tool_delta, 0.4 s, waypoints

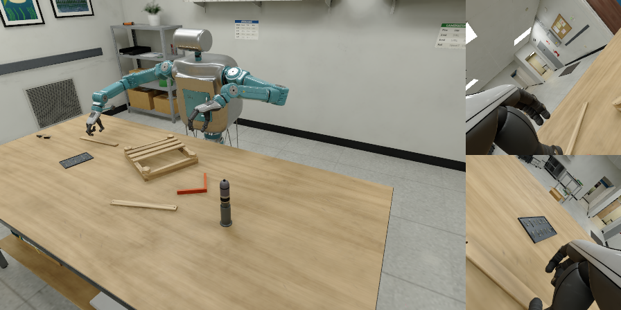R -835 707 1545, 0 100 0, -40 0 -92, 29, tips 16 16 107, 16 77 108, 7 43 74. L -165 497 1128, -32 91 -27, 70 42 58, 44, tips 15 -17 124, 24 -77 126, 7 -76 125. Base. Camera 761, -1 49 87, 100 2 0

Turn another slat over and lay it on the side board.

R522499540500500500499i500500500m500500499 L500500500500500500501t500500500
